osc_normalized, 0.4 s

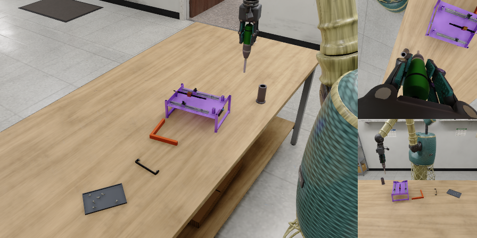R 340 -724 351, -2 -3 -100, 94 -33 -1, 35. Base. Camera 414 646 946, 14 -78 -61, -99 -15 -3

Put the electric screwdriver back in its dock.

[-0.402, -0.176, -0.189, 0.000, 0.000, 0.000, 1.00, 0.000, 0.000, 0.000]
